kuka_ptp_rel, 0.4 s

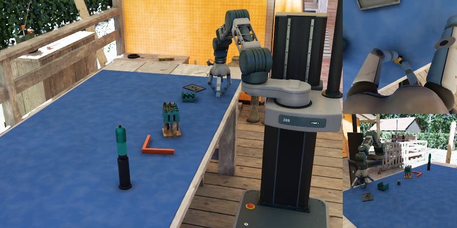R joints 93 57 52 80 0 48 112, -356 -393 26, 0 0 -100, -12 99 0, 20, tips 0 -20 157, 124 0 138, 0 19 158, -124 0 139. Torso joints 570. Base. Camera 1767 15 823, -87 -28 -40, -30 95 -3

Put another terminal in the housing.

PTP_REL {A1 0.04, A2 -0.05, A3 0.64, A4 -0.06, A5 0.00, A6 -0.58, A7 0.02}
GRIP(20.3)
